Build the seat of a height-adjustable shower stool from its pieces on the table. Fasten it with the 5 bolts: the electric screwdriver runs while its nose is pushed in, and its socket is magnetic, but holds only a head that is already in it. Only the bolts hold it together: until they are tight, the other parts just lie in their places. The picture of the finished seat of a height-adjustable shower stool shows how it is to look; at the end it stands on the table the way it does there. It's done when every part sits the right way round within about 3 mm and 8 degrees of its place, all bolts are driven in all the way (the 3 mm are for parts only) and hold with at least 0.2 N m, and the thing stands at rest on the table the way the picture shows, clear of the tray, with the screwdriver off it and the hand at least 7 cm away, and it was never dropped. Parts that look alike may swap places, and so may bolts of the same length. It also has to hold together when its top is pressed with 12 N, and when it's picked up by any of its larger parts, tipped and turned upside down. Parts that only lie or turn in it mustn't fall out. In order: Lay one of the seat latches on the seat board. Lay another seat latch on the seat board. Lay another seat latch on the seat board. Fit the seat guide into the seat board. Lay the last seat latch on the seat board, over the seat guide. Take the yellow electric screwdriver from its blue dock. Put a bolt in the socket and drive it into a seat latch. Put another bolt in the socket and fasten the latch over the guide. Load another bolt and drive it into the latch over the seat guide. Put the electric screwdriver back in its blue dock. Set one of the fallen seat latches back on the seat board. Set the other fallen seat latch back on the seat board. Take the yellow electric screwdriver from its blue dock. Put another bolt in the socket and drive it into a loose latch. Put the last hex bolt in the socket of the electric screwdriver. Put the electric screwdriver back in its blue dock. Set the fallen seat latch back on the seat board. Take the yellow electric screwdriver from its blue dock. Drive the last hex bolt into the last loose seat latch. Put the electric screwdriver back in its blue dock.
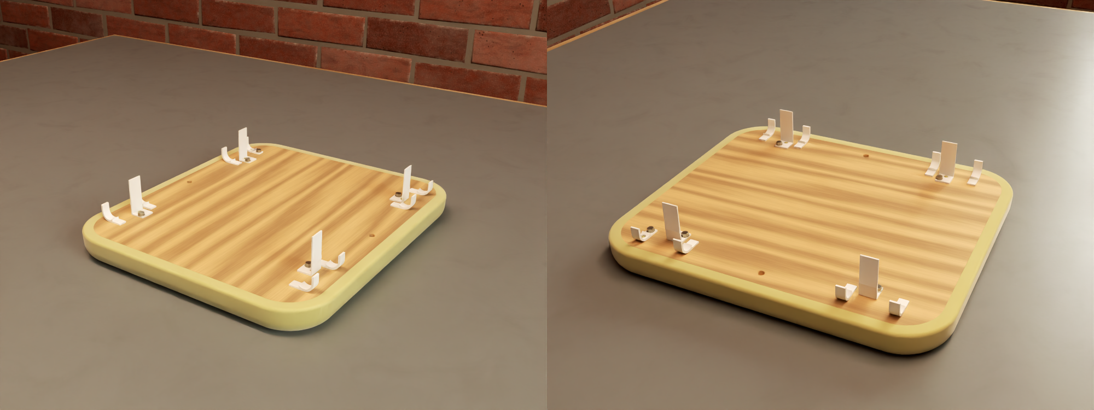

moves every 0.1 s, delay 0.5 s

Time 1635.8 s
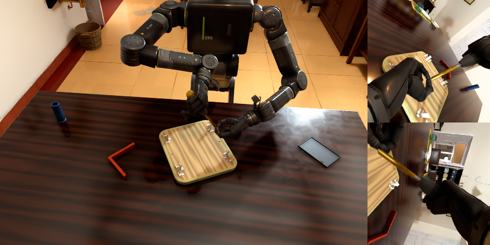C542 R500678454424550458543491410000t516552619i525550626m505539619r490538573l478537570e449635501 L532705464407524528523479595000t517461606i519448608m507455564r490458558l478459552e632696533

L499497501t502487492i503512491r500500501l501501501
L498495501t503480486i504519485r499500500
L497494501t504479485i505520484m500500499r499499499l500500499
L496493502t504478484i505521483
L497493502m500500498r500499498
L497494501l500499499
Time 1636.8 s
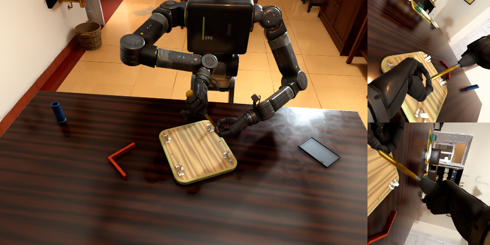C542 R500678454424551459543491410000t516552619i525550626m505539619r490538573l478537570e448635502 L531704464407524528523478595000t517460606i519448608m507455564r490457557l478459552e632696533

hold
L499496500
L499496500
hold
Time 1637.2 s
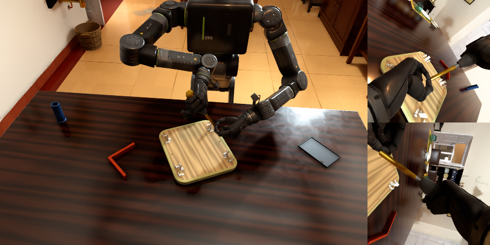C542 R500678454425551458543491410000t516552619i525550626m505539619r490538573l478537570e448634502 L531703464407524528523478595000t517460606i519448608m507455563r490457556l478458551e632695532

hold
hold
hold
hold
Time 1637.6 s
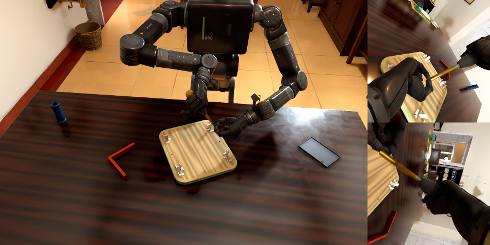C542 R500678454425551458543490410000t516552619i525550626m505539619r490538573l478537570e448634502 L531703464407524528523478595000t517460607i519448608m507455563r490457556l478458551e632695532

hold
Li505520484
L498497501t503482487i504516487m500499499
L499499502t502487491i503513491r500499499l500500499
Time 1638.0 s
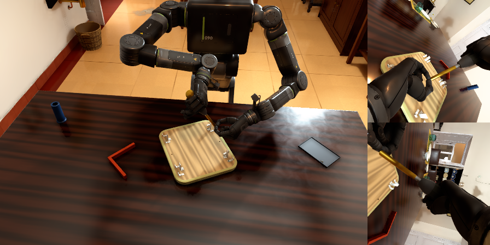C542 R500678454425551458543490410000t516552619i525550626m505539619r490538573l478537570e448634502 L531703464407524528523478595000t517460607i519448608m507455563r490457556l478458551e632695532

L499500502t501491494i502509494
L500501501t501493495i502507495
L500501501t501494496i501505496
L500502501t500495497i499504497
